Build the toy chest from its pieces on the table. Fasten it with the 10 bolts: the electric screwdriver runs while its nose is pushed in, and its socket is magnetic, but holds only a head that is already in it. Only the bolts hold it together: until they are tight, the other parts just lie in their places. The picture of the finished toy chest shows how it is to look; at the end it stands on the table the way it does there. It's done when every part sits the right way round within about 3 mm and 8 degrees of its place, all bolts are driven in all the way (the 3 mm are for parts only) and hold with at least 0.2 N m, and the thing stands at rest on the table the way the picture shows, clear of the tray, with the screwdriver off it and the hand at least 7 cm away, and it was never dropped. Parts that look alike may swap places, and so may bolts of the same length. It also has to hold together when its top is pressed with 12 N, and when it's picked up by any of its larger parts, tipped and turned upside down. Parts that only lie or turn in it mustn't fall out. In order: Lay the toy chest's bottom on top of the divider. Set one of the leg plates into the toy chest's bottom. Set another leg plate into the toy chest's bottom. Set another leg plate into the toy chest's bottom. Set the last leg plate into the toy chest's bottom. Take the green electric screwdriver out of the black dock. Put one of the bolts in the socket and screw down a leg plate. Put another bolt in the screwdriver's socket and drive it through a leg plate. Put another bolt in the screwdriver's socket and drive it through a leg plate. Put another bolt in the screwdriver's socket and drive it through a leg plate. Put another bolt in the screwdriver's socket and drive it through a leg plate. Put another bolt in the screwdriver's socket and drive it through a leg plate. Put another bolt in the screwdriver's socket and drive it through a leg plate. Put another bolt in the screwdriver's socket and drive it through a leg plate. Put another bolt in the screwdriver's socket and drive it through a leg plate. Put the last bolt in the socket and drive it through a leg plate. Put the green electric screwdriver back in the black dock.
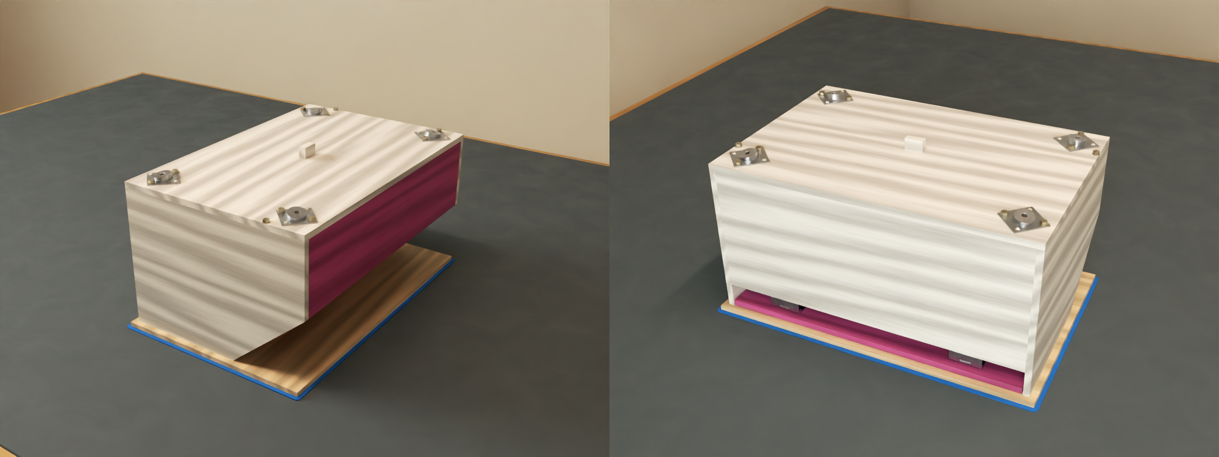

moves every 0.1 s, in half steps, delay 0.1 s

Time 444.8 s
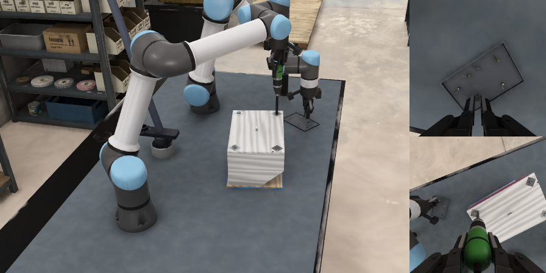C532 R561701678500600501439501420035 L603778727500600505495495600009

L500504500
R500510500 L498510501
L498516501
L498518501
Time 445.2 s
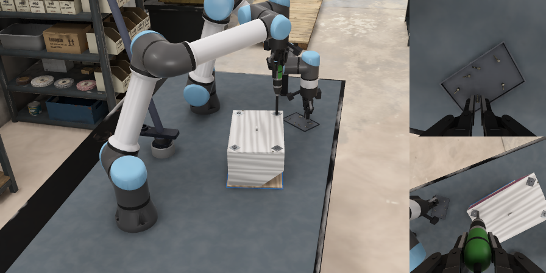C532 R561702678500600500439501420035 L602779727500600505495495600009

L498518501
R502510499 L498516501
L500510500
L500506500
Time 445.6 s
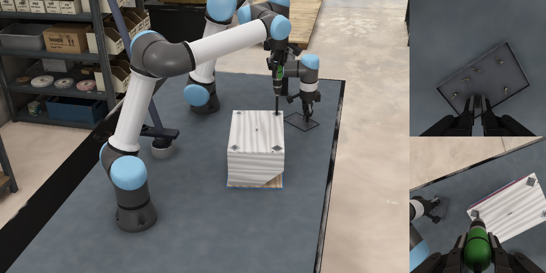C532 R561702678500600501439501420035 L602783727500600505495495600009

R500510500
hold
L500500500500500500503
L500500500500500500503
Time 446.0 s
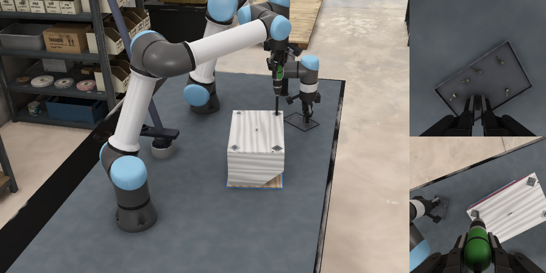C532 R561702678500600501439501420035 L602784727500600505495495600010

R501510502 L500500500500500500494
R501512502
hold
L502500499
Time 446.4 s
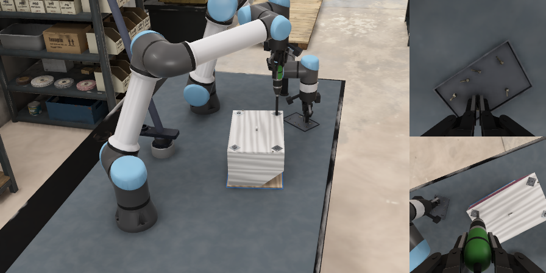C532 R561702678500600500439500420035 L602784727500600505495495600005

hold
L503502501
L503504501
hold
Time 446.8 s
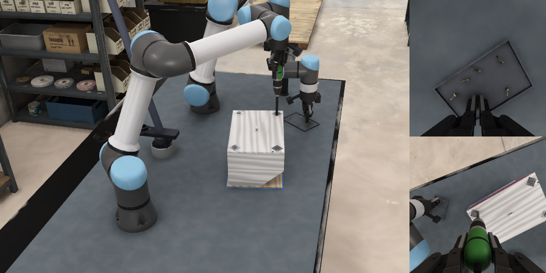C532 R561702678500600500439500420035 L603784727500600505495495600005

hold
R500510500
hold
hold
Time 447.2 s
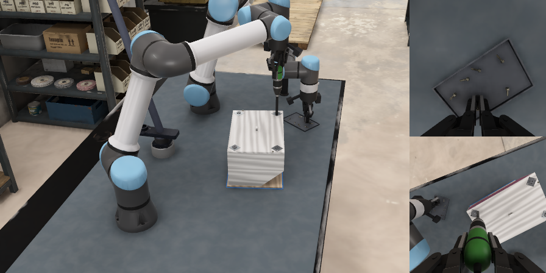C532 R561702678500600500439501420035 L603784727500600505495495600005

hold
R502510499 L500500500500500500495
hold
hold
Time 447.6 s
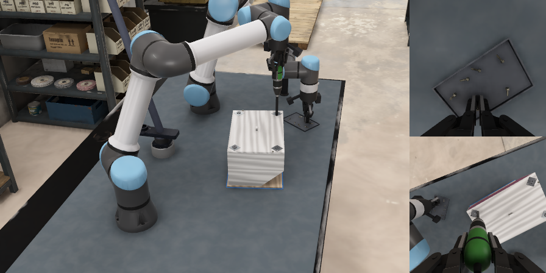C532 R561703678500600501439501420035 L603784727500600505495495600002

R500510500
hold
hold
hold
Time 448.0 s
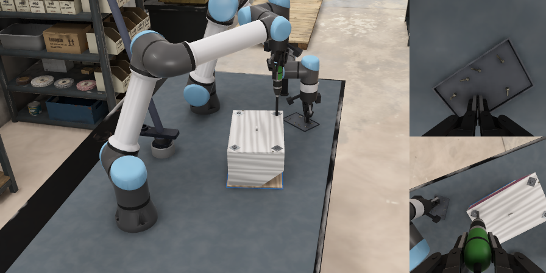C532 R561703678500600501440501420035 L603784727500600505495495600002

hold
hold
hold
hold
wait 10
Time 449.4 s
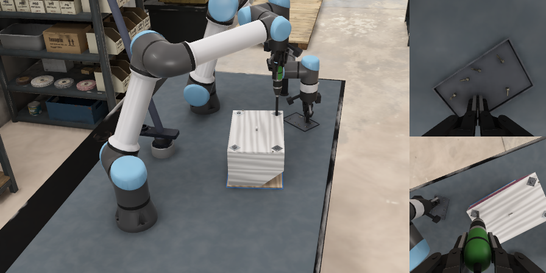C532 R561703678500600501439501420035 L603784727500600505495495600002

hold
R500512500
hold
hold
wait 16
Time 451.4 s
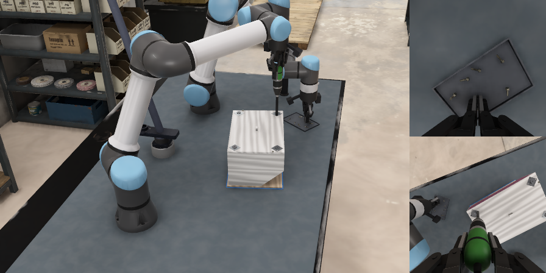C532 R561703678500600501439501420035 L603784727500600505495495600002

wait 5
R501510502 L499498498
R500506500 L499490498498496501500
R500500500 L497480497497488503500
R502494499 L494468496494474507500
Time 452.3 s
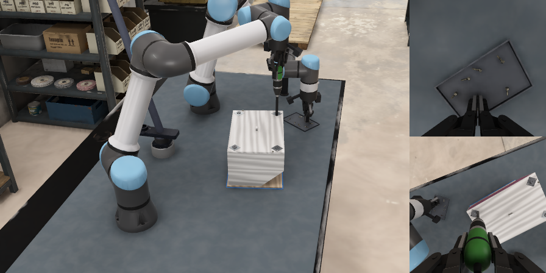C532 R561702678500600501439501420035 L602782727499600503491496600002

R503490501 L490460492489458510500
R500484500 L483458488487444515500
R499476498499500498500 L481458487485434520500
R496472500499494498500 L480458485485428525500
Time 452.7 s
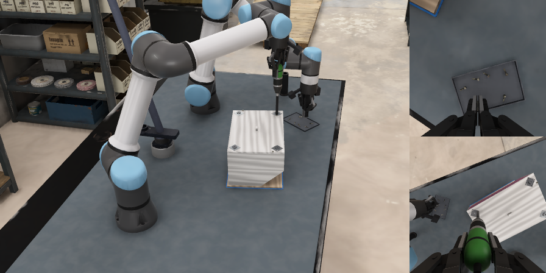C532 R562699678500600500439501420035 L599773724491599493454502589002

R491472500500484500500 L478462481487426528500
R481464498500470500500 L477464480490426531500
R472454493500456500500 L475468479492428535500
R458448491500444500500 L472470478495430537500
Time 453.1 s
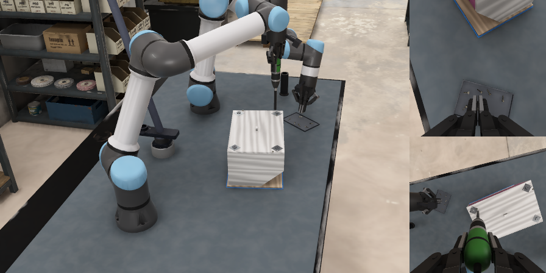C532 R558692677501600500458501409035 L594765720478595476414493551002

R451452490498442501500 L472470478496432539500
R455466492498450501500 L472468478498434543500
R464480495500464500500 L470470479499434545500
R476492496500480500500 L471470476502436547500
